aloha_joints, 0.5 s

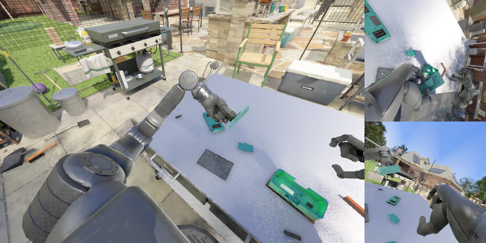R joints 39 43 -29 100 106 -42 -36, 529 -118 232, 24 68 -70, 48 54 69, 31, tips 15 15 108, 16 79 108, 6 44 74, -10 40 66, -21 39 60. L joints 38 37 -9 104 93 -90 91, 456 147 270, -25 -96 -10, -62 7 78, 5, tips 18 -32 107, 19 -60 108, 6 -45 63, -10 -43 56, -22 -42 51. Torso joints 270. Base. Head 42 42. Camera 83 56 603, 51 50 -70, 67 -74 -4
[0.668, 0.653, -0.166, 1.816, 1.631, -1.563, 1.596, 0.05, 0.018, -0.032, 0.107, 0.019, -0.060, 0.108, 0.006, -0.045, 0.063, -0.010, -0.043, 0.056, -0.022, -0.042, 0.051, 0.686, 0.756, -0.501, 1.740, 1.846, -0.735, -0.632, 0.33, 0.015, 0.015, 0.108, 0.016, 0.079, 0.108, 0.006, 0.044, 0.074, -0.010, 0.040, 0.066, -0.021, 0.039, 0.060, 0.270, 0.000, 0.000, 0.000, 0.732, 0.734]

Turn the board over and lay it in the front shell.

[0.687, 0.424, -0.240, 1.632, 1.737, -1.516, 1.889, 0.00, 0.018, -0.039, 0.103, 0.019, -0.051, 0.103, 0.006, -0.044, 0.063, -0.011, -0.043, 0.056, -0.021, -0.041, 0.052, 0.756, 0.578, -0.471, 1.546, 2.030, -0.944, -0.860, 0.33, 0.015, 0.015, 0.108, 0.016, 0.079, 0.108, 0.006, 0.043, 0.074, -0.010, 0.040, 0.066, -0.021, 0.039, 0.060, 0.269, 0.000, 0.000, 0.000, 0.732, 0.734]
